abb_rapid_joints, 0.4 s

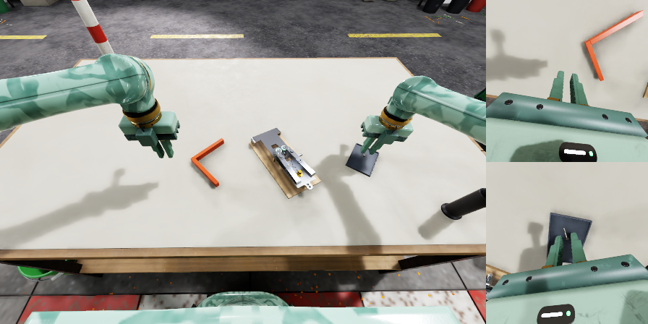R joints 82 52 -85 69 109 -92 57, 567 -416 32, 0 -1 -100, -21 -98 1, 16. L joints 95 45 -91 107 117 -104 95, 491 201 122, 0 0 -100, 1 -100 0, 14. Torso joints 260. Base. Camera 172 -1 524, 58 -1 -81, -1 -100 0
T_ROB_R: MoveAbsJ [81.9,52.1,-84.7,69.1,109.5,-91.8,57.0], vmax, fine, tool0;
T_ROB_R: g_MoveTo 16.3;
T_ROB_L: MoveAbsJ [94.7,45.0,-90.8,106.5,116.8,-104.1,94.8], vmax, fine, tool0;
T_ROB_L: g_MoveTo 13.7;
Set_torso [260.4];
Set_base [0.0,0.0,0.0];

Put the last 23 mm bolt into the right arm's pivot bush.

T_ROB_R: MoveAbsJ [83.2,52.9,-84.5,70.5,110.7,-93.9,58.2], vmax, fine, tool0;
